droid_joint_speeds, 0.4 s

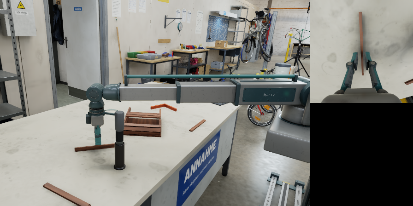R joints -35 88 222 222 0 -88 -17, 794 510 44, 0 0 -100, -78 62 0, 19. Torso joints 580. Base. Camera 78 1148 540, 52 -80 -31, -83 -56 4

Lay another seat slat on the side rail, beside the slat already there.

[-0.01, -0.03, 0.000, 0.000, -0.01, 0.03, 0.01, 0.84, 0.000, 0.000, 0.000, 0.000]
